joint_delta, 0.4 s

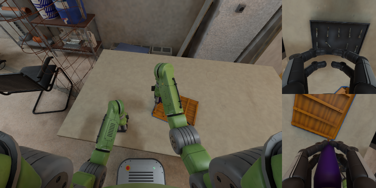R joints -12 -8 61 58 118 148 -49, 502 -115 940, -1 -2 -100, -100 1 1, 1, tips 20 -9 144, 18 8 145, -18 13 145, -18 -17 146. L joints -12 -17 25 92 141 123 -29, 391 118 790, 0 -6 -100, 100 1 0, 11, tips 18 14 131, 18 -14 131, -18 -14 131, -18 14 130. Torso joints 761. Base. Head 0 56. Camera 104 0 1595, 56 0 -83, 0 -100 0

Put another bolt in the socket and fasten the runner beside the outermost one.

R500499503499498502498499t498513493i500477487m500475487r500528487 L505503489495512480511499i500500500m500499500r500500501 B500500500
